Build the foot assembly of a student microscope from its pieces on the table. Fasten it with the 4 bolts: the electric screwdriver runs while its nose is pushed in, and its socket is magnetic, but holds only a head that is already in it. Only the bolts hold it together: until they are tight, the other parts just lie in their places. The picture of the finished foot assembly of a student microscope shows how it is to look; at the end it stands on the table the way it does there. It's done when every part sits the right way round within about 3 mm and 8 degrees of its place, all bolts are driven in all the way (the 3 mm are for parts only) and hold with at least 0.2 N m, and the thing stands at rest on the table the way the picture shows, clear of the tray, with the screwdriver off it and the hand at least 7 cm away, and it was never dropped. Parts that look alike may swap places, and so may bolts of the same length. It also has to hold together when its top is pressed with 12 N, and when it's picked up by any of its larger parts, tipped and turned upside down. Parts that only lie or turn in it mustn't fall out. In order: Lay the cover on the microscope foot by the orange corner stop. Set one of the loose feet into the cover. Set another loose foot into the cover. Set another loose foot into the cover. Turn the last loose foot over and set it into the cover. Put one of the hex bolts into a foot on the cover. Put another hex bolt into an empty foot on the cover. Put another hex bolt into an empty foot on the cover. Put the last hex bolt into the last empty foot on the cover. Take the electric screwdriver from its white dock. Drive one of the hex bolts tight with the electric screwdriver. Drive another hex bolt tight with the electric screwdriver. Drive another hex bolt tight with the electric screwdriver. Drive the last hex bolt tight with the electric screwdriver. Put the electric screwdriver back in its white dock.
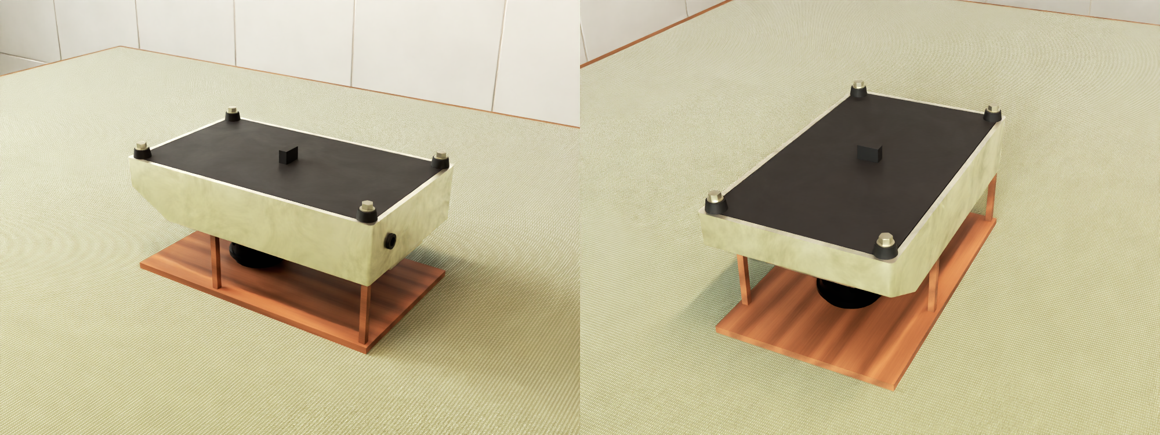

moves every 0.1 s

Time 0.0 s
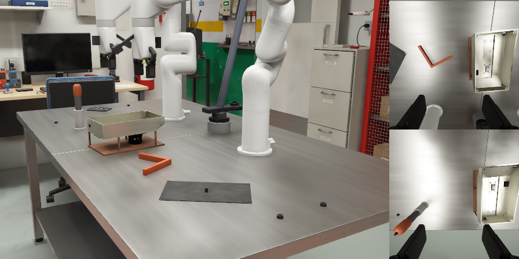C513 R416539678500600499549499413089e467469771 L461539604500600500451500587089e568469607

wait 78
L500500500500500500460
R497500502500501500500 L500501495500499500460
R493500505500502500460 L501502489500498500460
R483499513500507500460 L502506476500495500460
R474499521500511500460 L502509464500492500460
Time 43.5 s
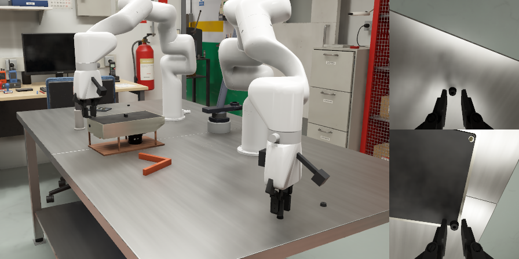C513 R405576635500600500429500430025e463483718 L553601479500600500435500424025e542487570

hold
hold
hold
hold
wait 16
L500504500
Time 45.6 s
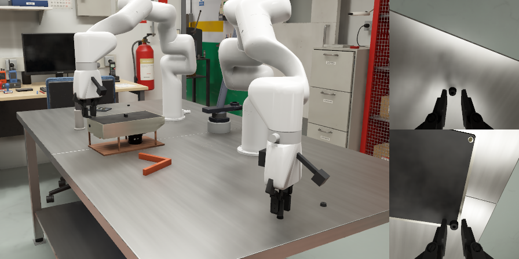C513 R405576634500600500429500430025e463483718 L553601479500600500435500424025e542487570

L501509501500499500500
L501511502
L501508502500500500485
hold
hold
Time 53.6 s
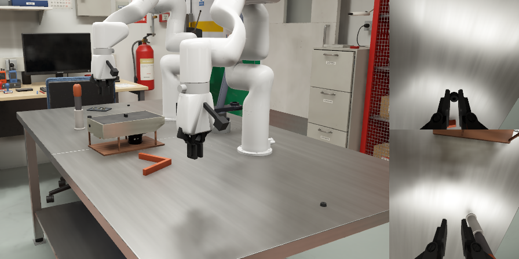C513 R406567703499600499423499436025e474469778 L501579519500600500428500431014e547470602

R501501556501502500500 L465492542501503500500
R501502558501502499500 L464492545500503501500
R501502557500502499500 L466493546500503500500
R501502555501502500500 L469493545500502500500
R500503557501503500500 L468492548501503500500
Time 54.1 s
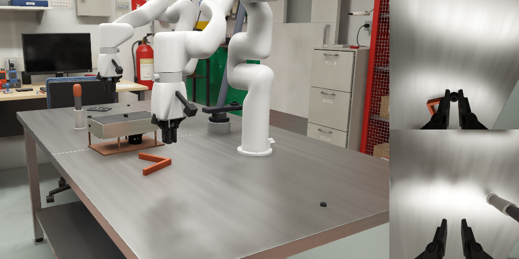C513 R407568732500600499421499438025e488477796 L483575542500600500425500434014e551468610

R500503556501502500500 L469492549500503500500
R500504556501502500500 L472494548
R501504556501502500500 L474495549500502500500
R500504557 L476494550501503500500
R500505558500502500500e524513502 L477494553501503500500
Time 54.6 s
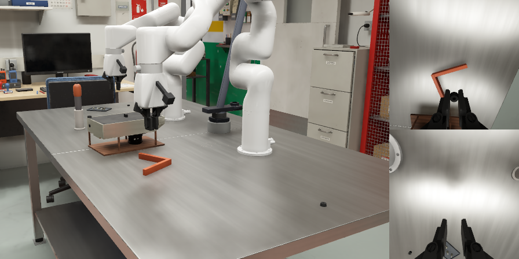C513 R407570762499600499419499441025e504486802 L469572568501600500422500438014e553468616

R500506556501502500500 L479495551500502500500
R500506558501503500500 L480496555500503501500
R501506556501502500500 L482496554500503500500
R501506556501502500500 L484496553501502500500
R501508556501502500500e504501499 L484496555501503500500
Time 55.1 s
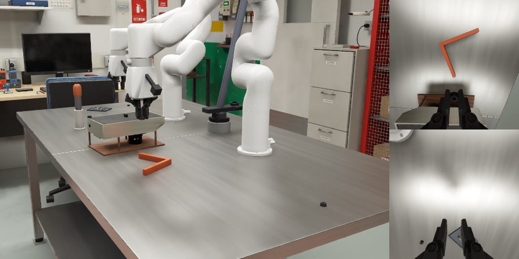C513 R408574791500600499417499444025e512489801 L459569595501600500419500441014e554467619

R500509556501502500500 L487498555
R501511556501502500500 L488499557500503500500
R501511556501502500500 L489498557
R501513554500502500500 L492498556500503500500
R500515554501502501500e489501510 L494500555501503500500
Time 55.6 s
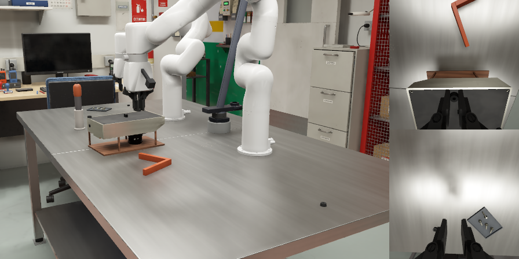C513 R408579819500600499416500446025e509489802 L453568624501600499417500445014e552468621

R500518553501502501500 L496501556501503500500
R500520553501502500500 L498502556
R500524548501502500500 L500503556500502500500
R500529543 L502504555500503500500
R500532532500502501500 L503506552500503501500
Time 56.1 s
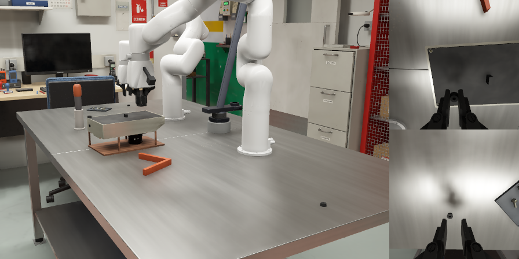C513 R409591845500600499414500449025e502492811 L452569654501600500414501449014e545469622

R499530521 L504509545501502501500
R499523509 L504513531
R498513502 L502513517501501500500
R498505499 L501511506
R499501499501500500500 L500506502
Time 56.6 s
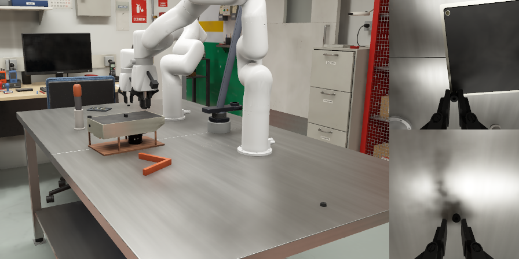C513 R409602851500600499413499451025e499497816 L454575668501600500413501451014e539470623

hold
hold
hold
hold
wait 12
L500501499499500500500
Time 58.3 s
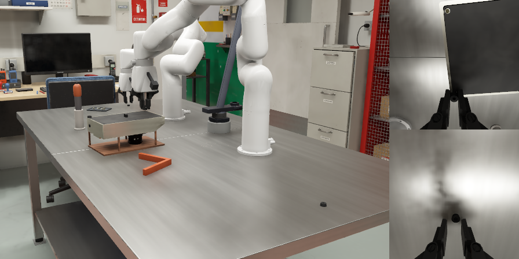C513 R408601851500600500413500451025e499497816 L454576668501600500413501451014e539470623

L499502499
L499503499
L499503500
L500502500500500500515
L500501500500500500511
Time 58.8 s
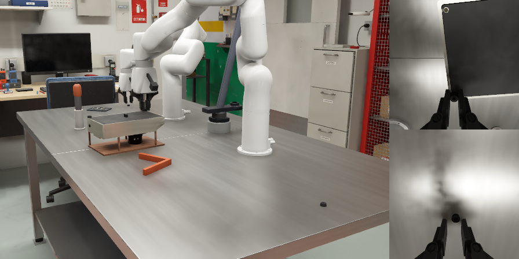C513 R408601851500600500413500451025e499497816 L453577667501600500413500451016e538470623

hold
hold
hold
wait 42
L500497500
L500491500
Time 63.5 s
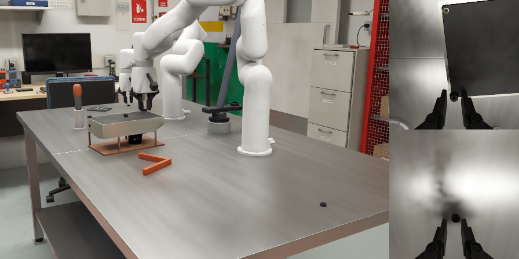C513 R408601851500600500413500451025e499497816 L453576667501600500413500451025e538470623

L500485491500499501500
L501483477500498500500
L502487461500496500500
L504491451500496500500
L507494446500496499500
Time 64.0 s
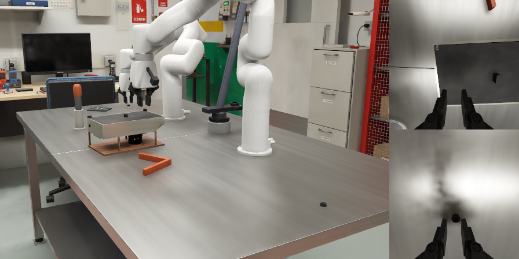C513 R409601851500600500413500451025e499497816 L455569650500600500416500446025e548468623

L508495445500495499500
L510496446500495500500
L512497446500495500500
L514498444500495500500
L515499446499496500500
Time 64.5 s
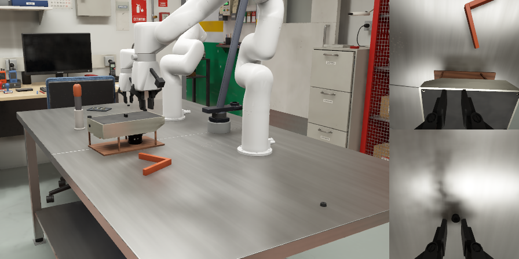C513 R408602851500600500413500451025e499497816 L461568622500600500420500440025e559468623

L517498444499495500500
L519499447500495499500
L521499447500495499500
L523500447500495500500
L524500450499495500500
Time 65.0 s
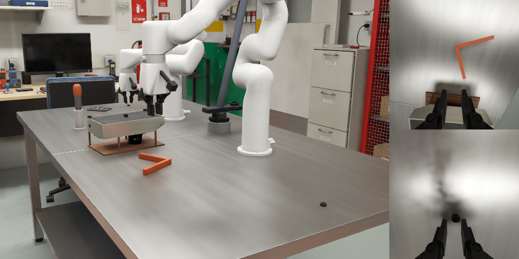C513 R408601851500600500413500451025e499497816 L471567594500600500426500433025e566468624

L526501450499495500500
L527501451500495500500
L529502451500495500500
L530502452499495499500
L532503453499495499500
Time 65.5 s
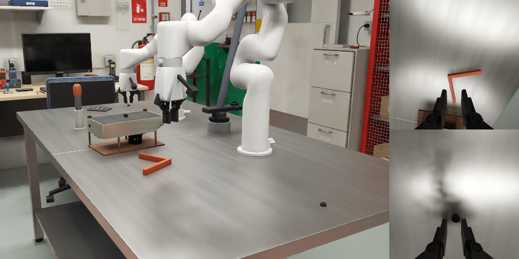C513 R408601851500600500413500451025e499497816 L486568569500600500432500426025e569469624

L533503455500495500500
L534504455500495500500
L535505457500496500500
L536504457499495500500
L538504458499495500500
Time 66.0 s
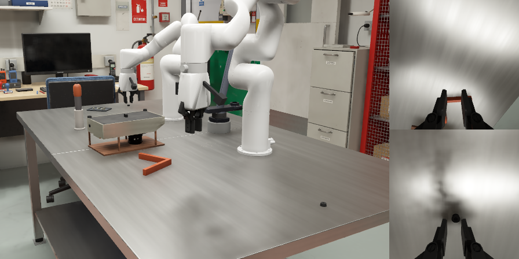C513 R408601851500600500413500451025e499497816 L504570547500600500439500421025e568468623

L539505460499495499500
L541506461500495500500
L542506462500495500500
L545508462500495500500
L543508465499496499500
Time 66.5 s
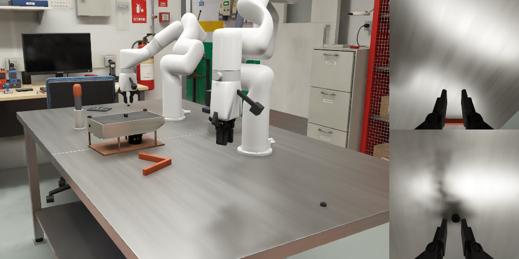C513 R408601851500600500413500451025e499497816 L526574527500600500446500416025e564468617

L546509467499495499500
L545509469499495500500
L546511470500495500500
L546512471500495500500
L548513473499495500500
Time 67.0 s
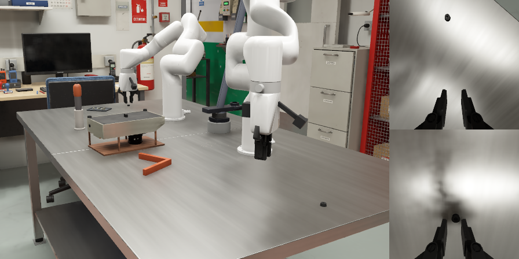C513 R408601851500600500413500451025e499497816 L549579511500600500453500411025e557468606

L550515475499495500500
L550517476499495500500
L548518478500496500500
L547522480500495500500
L545526483499495500500
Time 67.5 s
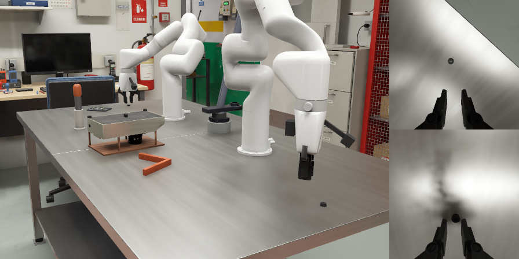C513 R408602851500600500413500451025e499497816 L575589500500600500462500408025e551473589

L536529489499496500500
L526530493499497500500
L512525496
L504517499499499499500
L500507499
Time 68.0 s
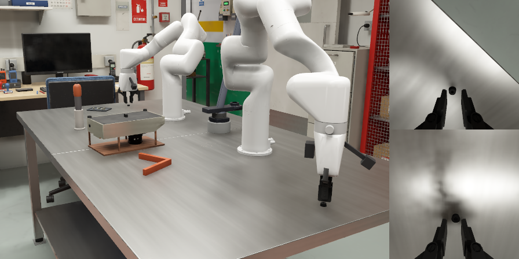C513 R408601851500600500413500451025e499497816 L585601497500600499465499406025e550480577

L499504501
L499501500500500500500
hold
hold
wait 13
L500504501
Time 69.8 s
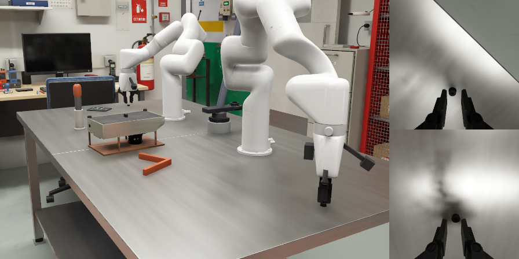C513 R408601851500600500413500451025e499497816 L584601497500600499465499406025e550480577

L500509502501500500500
L500511503
L501506501500500500484
L501502500
hold
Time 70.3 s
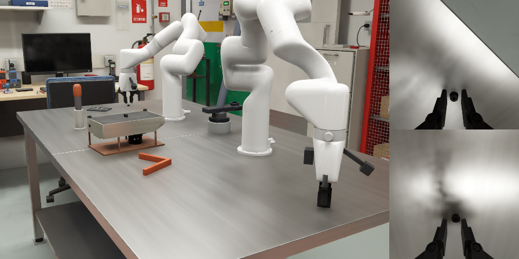C513 R408601851500600500413500451025e499497816 L584605498500600500465500406023e550482575

hold
hold
hold
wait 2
L500500500500500500492
hold
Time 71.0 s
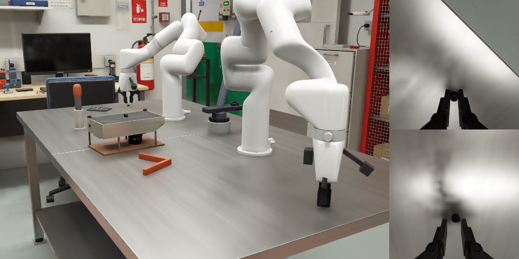C513 R408601851500600500413500451025e499497816 L584605498500600500465500406014e550482575

hold
hold
hold
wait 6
Le516496503
hold
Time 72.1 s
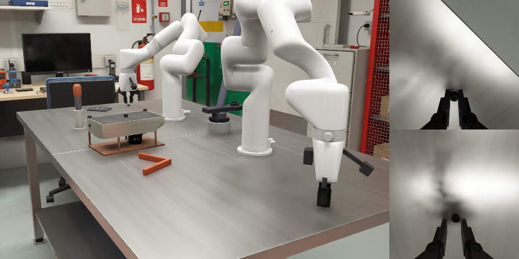C513 R408602851500600500413500450025e499497816 L584605498501600500465500406014e552481575

hold
R500500500 L498500500
hold
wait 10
L500500500
hold
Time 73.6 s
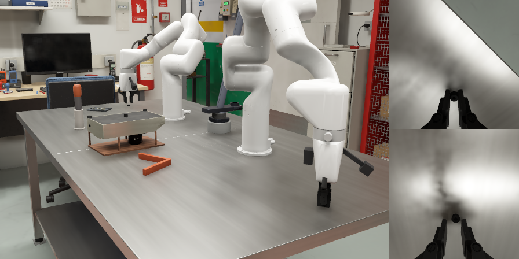C513 R408602851500600500413500450025e499497816 L584605498500600500465500406014e554481576

L500497500
L500493500
L496485501500501500500
L488477503500502500500
L475472506500504500500
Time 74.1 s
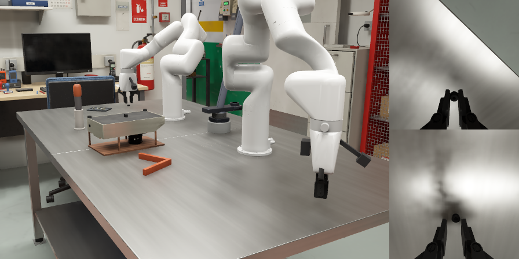C513 R408601851500600500413500451025e499497816 L581598498500600499463499407014e554478580

L463473511501505500500
L455478517501505500500
L453480519500505500500
L454483521501505500500
L452485524501506500500
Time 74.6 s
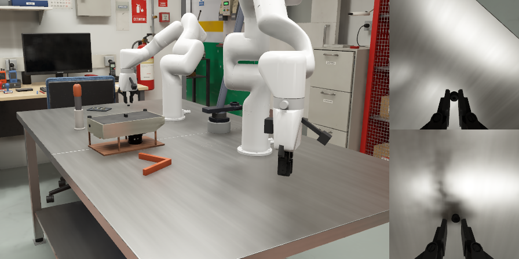C513 R408601851500600500413500450025e499496816 L558587508500600500455500411014e554471596

L452486526501506500500
L455487527500506500500
L455489529501506501500
L457489530500505501500
L456490533501505500500
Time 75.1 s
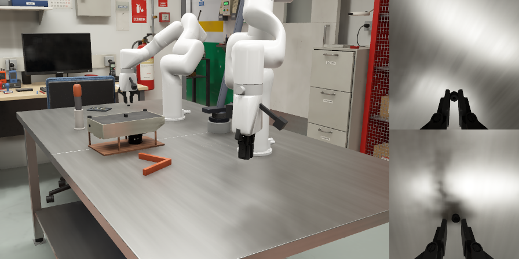C513 R408601851500600500413500451025e499497816 L535580523500600500446500416014e559468611

L457490534500506500500
L460491535501506500500
L460490537500506500500
L461491538501505500500
L463492540501505500500
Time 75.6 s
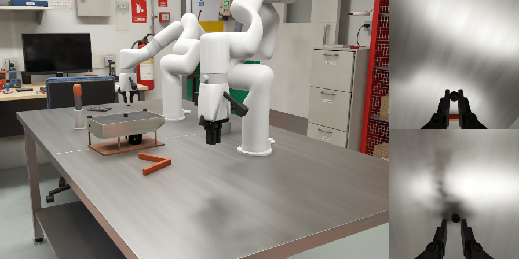C513 R408601851500600500413500451025e499497816 L514576541500600500438500421014e564468622

L464493542501506500500
L466493542500506500500
L467493542500505501500
L467493545501506501500
L471494545501506500500
